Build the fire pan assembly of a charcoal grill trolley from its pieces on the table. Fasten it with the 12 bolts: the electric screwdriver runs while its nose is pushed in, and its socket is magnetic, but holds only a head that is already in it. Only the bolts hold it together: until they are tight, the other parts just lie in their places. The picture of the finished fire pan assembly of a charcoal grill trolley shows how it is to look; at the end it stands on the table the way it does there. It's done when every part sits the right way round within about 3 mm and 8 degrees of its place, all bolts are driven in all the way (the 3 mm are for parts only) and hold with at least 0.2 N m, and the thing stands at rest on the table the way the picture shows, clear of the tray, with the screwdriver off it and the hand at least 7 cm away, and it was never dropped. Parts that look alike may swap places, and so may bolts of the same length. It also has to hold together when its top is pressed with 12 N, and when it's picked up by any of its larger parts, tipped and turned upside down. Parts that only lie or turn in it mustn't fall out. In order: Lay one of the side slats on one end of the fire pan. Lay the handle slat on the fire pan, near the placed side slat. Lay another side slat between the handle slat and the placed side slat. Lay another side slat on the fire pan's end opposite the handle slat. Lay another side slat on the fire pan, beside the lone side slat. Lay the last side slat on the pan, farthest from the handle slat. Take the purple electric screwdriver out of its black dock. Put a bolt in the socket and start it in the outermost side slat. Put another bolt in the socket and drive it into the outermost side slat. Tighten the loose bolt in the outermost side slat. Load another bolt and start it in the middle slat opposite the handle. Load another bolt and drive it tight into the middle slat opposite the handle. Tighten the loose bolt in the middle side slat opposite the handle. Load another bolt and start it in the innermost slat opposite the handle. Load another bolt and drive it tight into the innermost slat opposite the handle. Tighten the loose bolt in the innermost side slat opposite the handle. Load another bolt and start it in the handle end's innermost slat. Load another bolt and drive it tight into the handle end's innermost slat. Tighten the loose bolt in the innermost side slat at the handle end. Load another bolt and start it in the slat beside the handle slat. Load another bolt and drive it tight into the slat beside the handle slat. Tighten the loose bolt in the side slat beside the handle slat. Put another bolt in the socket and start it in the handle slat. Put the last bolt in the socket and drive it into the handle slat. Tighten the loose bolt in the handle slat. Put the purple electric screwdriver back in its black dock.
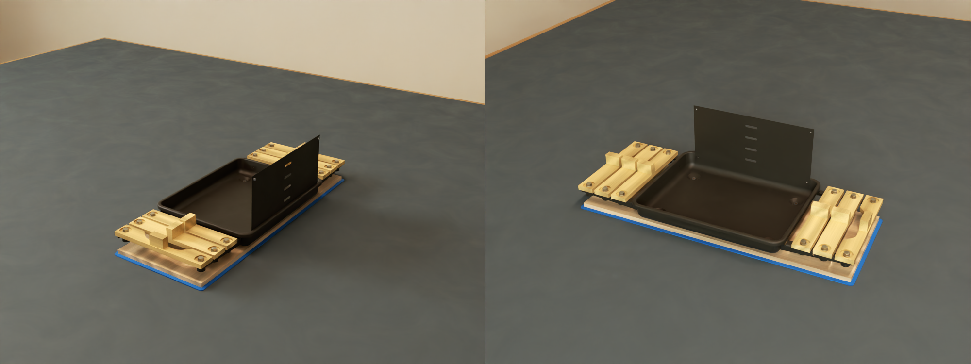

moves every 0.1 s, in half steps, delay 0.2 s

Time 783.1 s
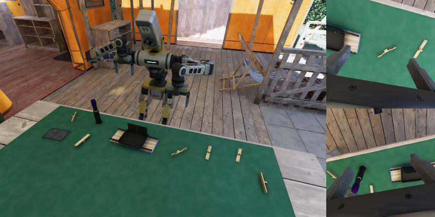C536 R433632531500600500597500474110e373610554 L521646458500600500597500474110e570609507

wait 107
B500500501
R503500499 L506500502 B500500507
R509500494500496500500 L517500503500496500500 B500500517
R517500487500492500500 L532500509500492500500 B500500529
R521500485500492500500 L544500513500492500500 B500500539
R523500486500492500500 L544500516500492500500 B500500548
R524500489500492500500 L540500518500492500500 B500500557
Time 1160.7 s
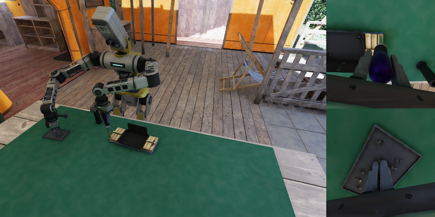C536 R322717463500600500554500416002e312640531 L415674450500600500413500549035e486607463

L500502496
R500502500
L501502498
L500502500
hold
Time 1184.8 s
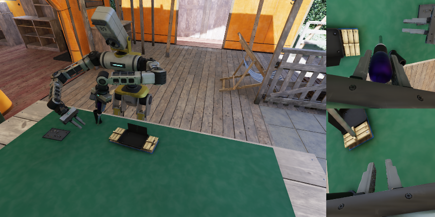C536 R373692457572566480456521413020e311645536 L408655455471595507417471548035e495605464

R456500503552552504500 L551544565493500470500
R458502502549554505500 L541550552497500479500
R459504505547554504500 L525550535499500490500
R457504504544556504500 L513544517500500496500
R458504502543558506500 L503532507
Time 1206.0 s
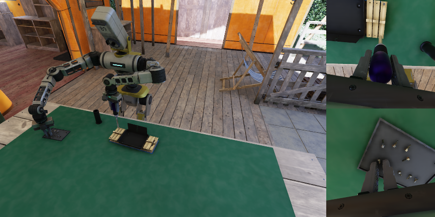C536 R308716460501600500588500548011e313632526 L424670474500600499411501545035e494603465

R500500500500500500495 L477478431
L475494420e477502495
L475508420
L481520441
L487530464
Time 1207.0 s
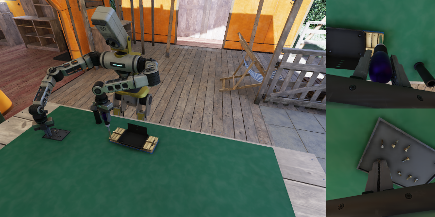C536 R308717460501600500588500548002e313633526 L416672450500600499411501545035e486606463

L500506500
L499504502
L497502501
L500502500
hold
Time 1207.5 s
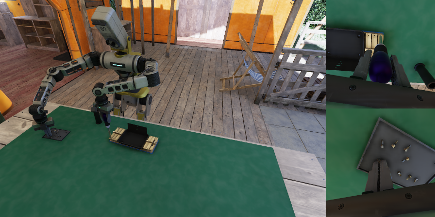C536 R308717460501600500588500548002e313633526 L415674450500600499411501545035e486607463

hold
L500502500
hold
hold
hold
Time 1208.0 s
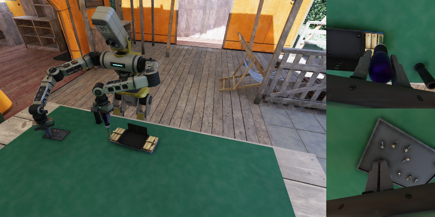C536 R308717460501600500588500548002e313633526 L415674450500600499411500545035e486607463

hold
hold
hold
hold
hold
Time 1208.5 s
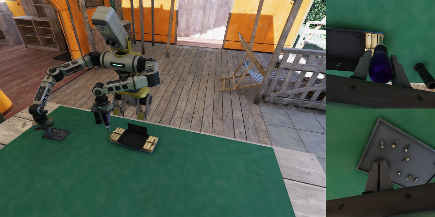C536 R308717460501600500588500548002e313633526 L415674450500600499411500545035e485607463

hold
hold
hold
hold
hold
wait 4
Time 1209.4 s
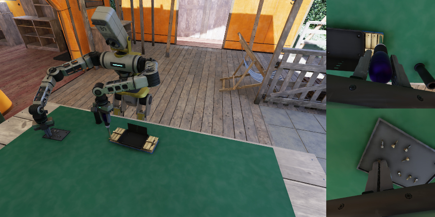C536 R308717460501600500588500548002e313633526 L415674450500600499411500545035e485607463

hold
hold
hold
hold
hold
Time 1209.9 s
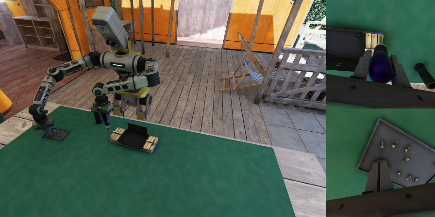C536 R308717460501600500588500548002e313633526 L415674450500600499411500545035e485607463

hold
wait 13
R500498500
R500484500500498500500 L499502502
R503470499498490499500 L497502501
R508464498494468494500 L496504502
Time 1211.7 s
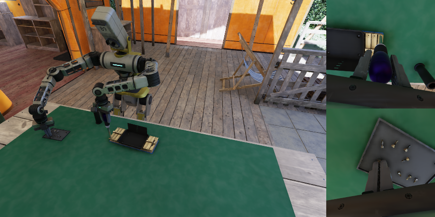C536 R308717460501600500588500548002e313632526 L415674450500600499411500545035e485607463

R514468497490446489500 L498504503
R519474496489436488500 L500506500
R525480497486434489500 L504508498
R528486497482434491500 L504512498
R530490498481432493500 L501514498
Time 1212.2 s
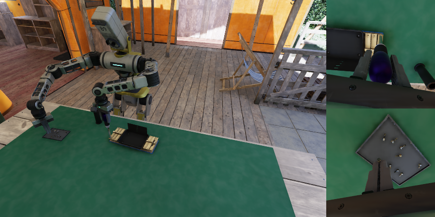C536 R311708459508600495565499576002e310629530 L415674451501600499411501545035e485607463

R531490496479432492500 L500514500500500500500
R533492497478434493500
R533492497476434497500
R533494497473434497500
R533494497473436497500
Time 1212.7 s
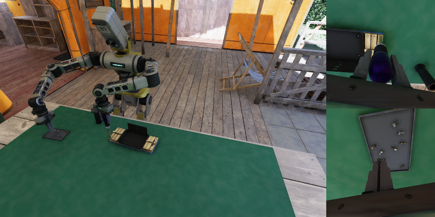C536 R318705458520597486514511598002e307630535 L415675451500600499410500545035e485608462

R534494495472436499500e495504511 L500510500
R534496498469438500500
R537496497467438500500
R540496497466438502500
R540496497464440505500 L501510498
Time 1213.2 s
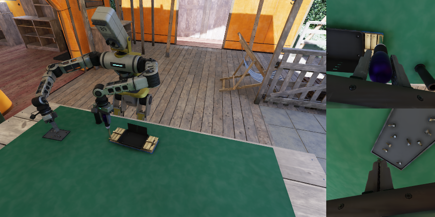C536 R328703458534591476452538579002e305632539 L415675451500600499410500545035e485608462

R540496497461442506500
R542498498461442506500
R543498496461442506500
R543498496457444508500 L501510498
R547498497456446510500
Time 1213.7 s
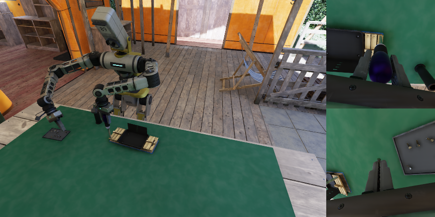C536 R340702457545583468419553524002e304636543 L415676450500600499411500545035e485608462

R546498498456448510500
R547496497453448511500
R550496496452450512500
R554496496451452514500
R558496499449454513500
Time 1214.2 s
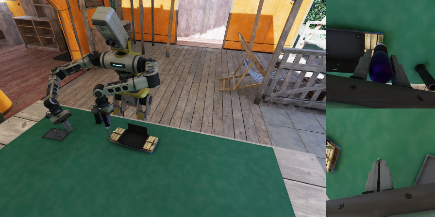C536 R352701456556573461418541460002e305641545 L415676450500600500411500545035e485608462

R563494497448456515500e508518498
R570494497451460514500
R577494499462468511500
R575496500474480507500
R559494500488492504500
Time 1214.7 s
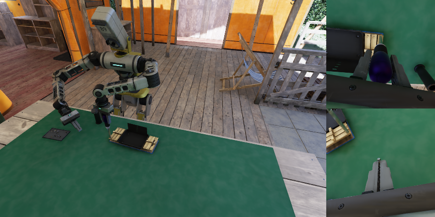C536 R369699455564561454442500419002e308647545 L415676450500600500410500544035e485608462

R539494501497498501500
R519496500 L500502500
R506500499 L501498498
L501498498500494500500
L501496498500490500500
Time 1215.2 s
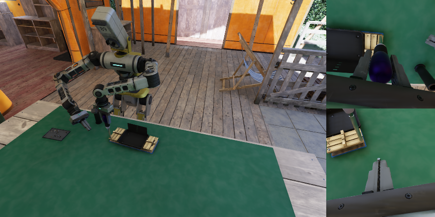C536 R383698455567558453450488414002e310649541 L415675450500600500410500545035e485608462

L501494498500492500500
L500490500
L500488500
L500486500498500499500
hold
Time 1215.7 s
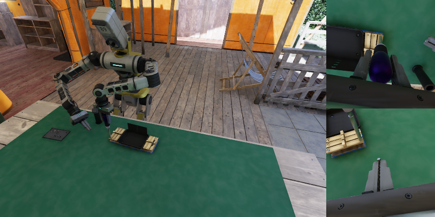C536 R383698455567558453450489414002e310649541 L415675450500600500408500540035e486607463

hold
hold
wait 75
L499496502
L497484501501500503500
L494470501502500508500
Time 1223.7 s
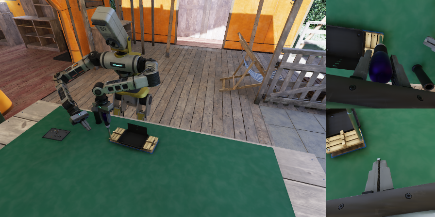C536 R383698455567558453450489414002e310649541 L415673450500600499408500540035e486607463

L482452498507500523500
L467440496511500538500e536498506
L456440496513500546500
L450450497513500546500
L456472498509500534500
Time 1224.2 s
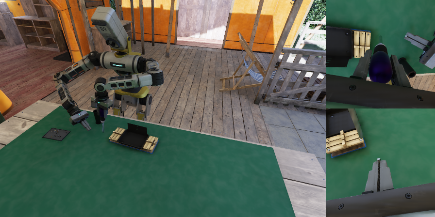C536 R383698455567558453450489414002e310649541 L410662450479598506411478539035e491606464

L467496500504500519500
L477514502502500508500
L485520502
L492516502
L494510501
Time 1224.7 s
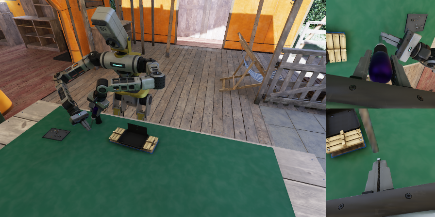C536 R383698455567558453450489414002e310649541 L401659450458590512418457537035e493610463

L497506501
L500504500
L500504500
L498504499
hold
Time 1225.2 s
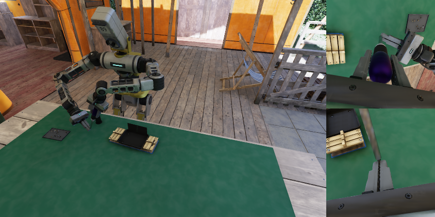C536 R383698455567558453450489414002e310649541 L400662450458590512418457537035e492612463

R500498500
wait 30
L499500502
L498500503
L497502505
L496502507
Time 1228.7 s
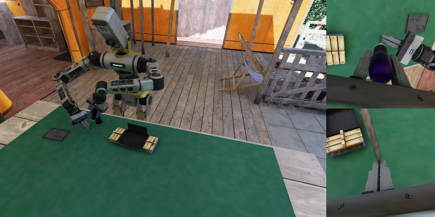C536 R383698455566558453450489414002e310649541 L399662450458590511418457537035e492612463

hold
L496502502
L496506500
L496508500
L496508500
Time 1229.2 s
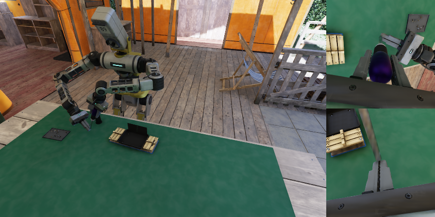C536 R382698455566559453450489414002e310649541 L399662451458590511418457537035e492612463

L494508501
hold
L496506502
hold
L499502502
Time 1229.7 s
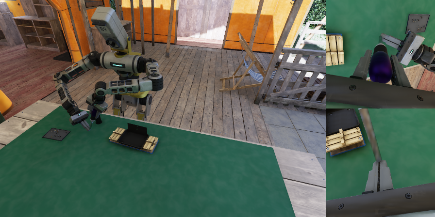C536 R382699455566559453450489414001e310649541 L398663451459590511418457537035e491612463

L500498500
L500496500
hold
L499502502
L499502502
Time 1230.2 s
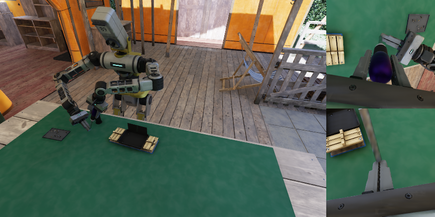C536 R382698455566559453450489414002e310649541 L398663450458590511418457537035e491612463

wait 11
L500500500
L504496498
L507494497
L507492497
L506490499
L504490498
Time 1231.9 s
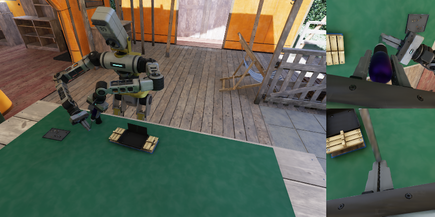C536 R383698455567558453450489414002e310649541 L399662450458590512418457537035e492612463

L504490498
hold
hold
hold
hold
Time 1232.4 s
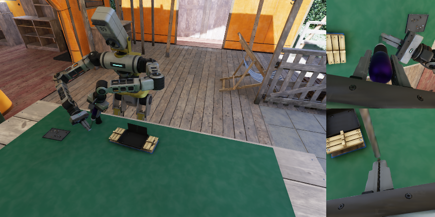C536 R383698455567558453450489414002e310649541 L400661450458590512418457537035e492612463

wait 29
L501500498502500504500
L503506495505502508500
L504510493505502508500
L501508498
hold
L498504503
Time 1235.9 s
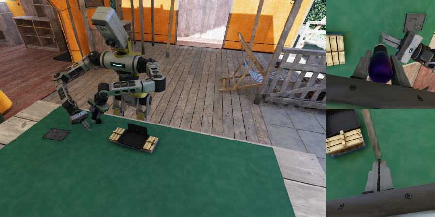C536 R383698455567558453450489414002e310649541 L401662449455588515420453537035e494614463

hold
L499502502
hold
hold
hold
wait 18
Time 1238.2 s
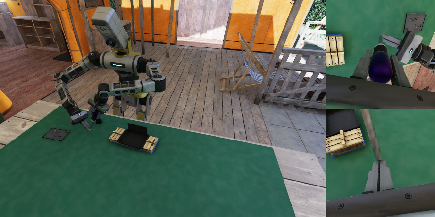C536 R382698455566558453450489414002e310649541 L400663449454588514420453537035e494614463

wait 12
L498502503
L500502504
L500502507
L500502504
L497504501
L492506497
L491508499503500499500
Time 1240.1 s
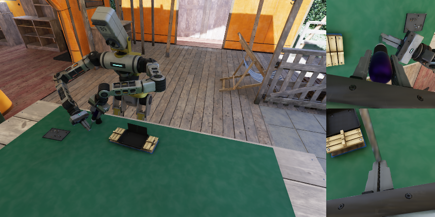C536 R383698455566558453450489414002e310649541 L400663450454588514420453537035e494614463

L492508502
L493508503
L493508503
hold
L496504502
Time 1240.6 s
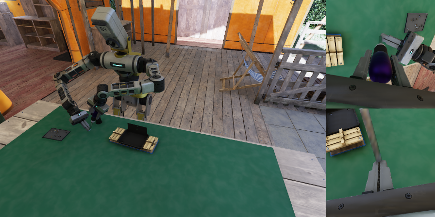C536 R382699455566559453449489414002e310649541 L399665450455588514419453536035e493615463

L500498500
L503492499
R506494499498498499500
hold
hold
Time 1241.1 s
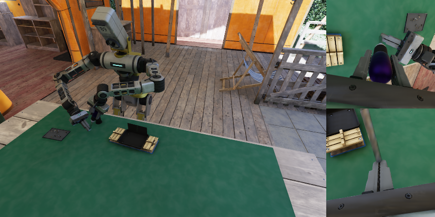C536 R382698455566558453450489414002e310649541 L399664449455588514419453536035e493615463

hold
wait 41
R502498501500500500518
hold
hold
hold
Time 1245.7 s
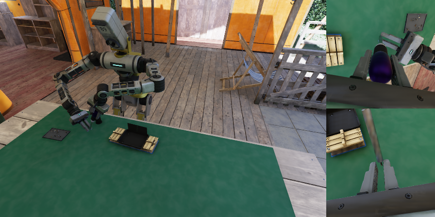C536 R383698455566558453450488414020e310649541 L399664450455588515420453536035e493615463

R498500503 L501492498
R487492509 L508482495
R476482516 L515472495498500499500
R467476522497496508500 L522472495496500491500
R457474523495490518489 L533478497494500480500
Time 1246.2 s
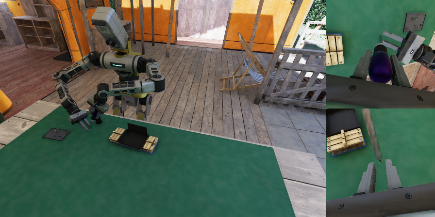C536 R381696456566559453450488414020e309648542 L400662449455588515420453536035e493614463

R439480521493478533500 L549494498489500465500e492456505
R423490517493468545500 L564512500486500455500
R416498513494462551500 L568528501485500453500
R418504510496458552500 L563538502486500458500
R416512509497454550500e498470485 L542540501491500473500
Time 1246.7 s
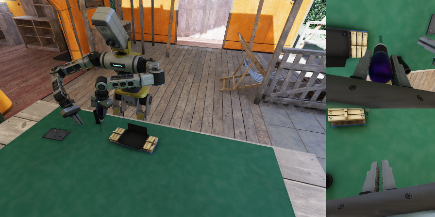C536 R365692462555574461473472408008e304640548 L413661448482598505410482540035e493605464

R413516507500452549500 L522536499496500488500
R411516503503452547500 L507530500
R412520501507450545500 L502520501
R412526501508448543500 L500510500
R412532501512448541500
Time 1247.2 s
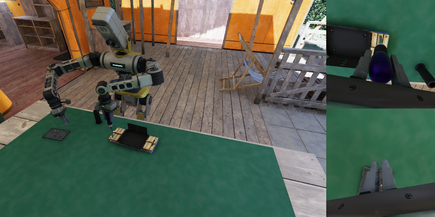C536 R341695464529594480529472408008e304633544 L421670448499600499408500540035e491605464

R416542501515450536500
R426550501515456528500
R446554499510472518500
R471552498504488509500
R487542499
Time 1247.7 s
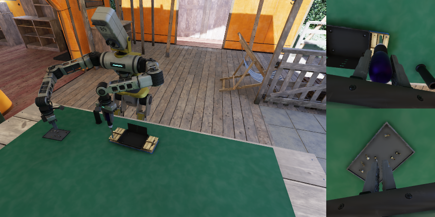C536 R319706464502600499571498430008e307633535 L421671448499600499408500540035e491606464

R498528499
R500514500
R500504500
hold
hold
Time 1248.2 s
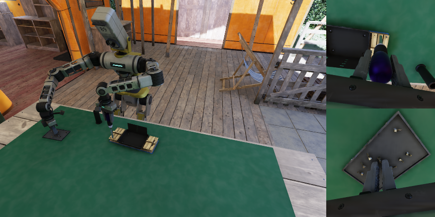C536 R316715464500600500573500432008e310637532 L421671448499600499408500540035e491606464

hold
hold
hold
hold
hold
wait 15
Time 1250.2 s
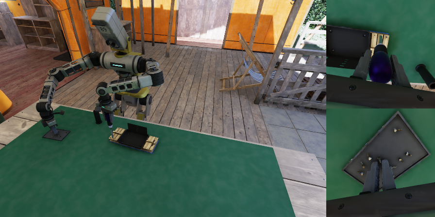C536 R316715464500600500573500432008e310637533 L421671448499600499408500540035e491606464

hold
hold
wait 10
R500502500 L500500500
R501508498500498500500 L502502501
R501512498 L501502503
